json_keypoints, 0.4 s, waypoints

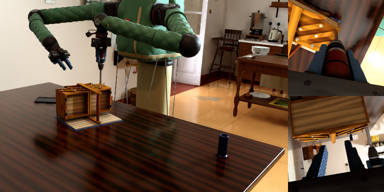R 673 -46 238, 8 83 -56, -99 10 0, 33. L 582 128 297, 0 -1 -100, -100 0 0, 35. Camera 1955 1449 631, -78 -57 -27, -60 80 5
{"right": {"points": [663.0, -144.8, 304.4, 699.7, -48.3, 237.6, 646.6, -42.9, 237.6]}, "left": {"points": [581.8, 128.8, 417.4, 554.5, 128.2, 297.3, 609.7, 128.2, 297.5]}}

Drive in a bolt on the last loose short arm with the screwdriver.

{"right": {"points": [663.1, -144.5, 304.5, 699.8, -48.1, 237.6, 646.6, -42.7, 237.6]}, "left": {"points": [581.5, 128.9, 418.6, 559.0, 128.5, 298.6, 604.4, 128.5, 298.6]}}
